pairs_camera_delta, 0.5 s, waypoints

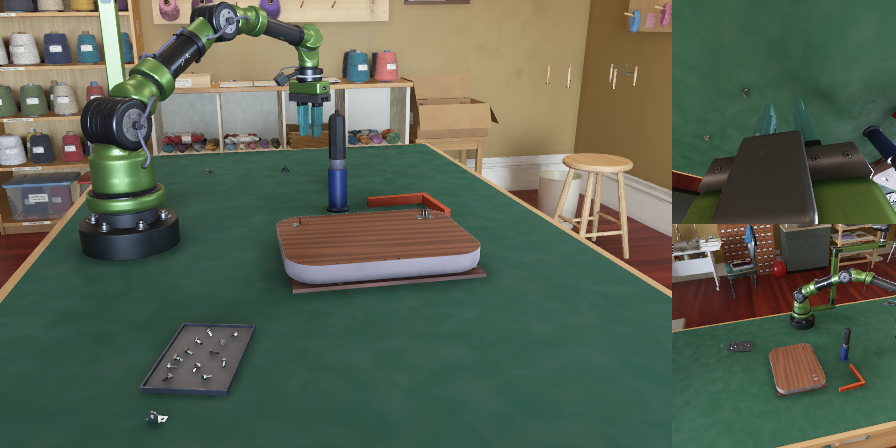R -64 -232 1522, 1 95 31, 80 17 -57, 28. Camera 375, -1 -95 -32

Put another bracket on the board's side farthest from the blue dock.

position x=-56 y=+26 z=+83 rotation rx=+0.3 ry=-1.3 rz=-0.1
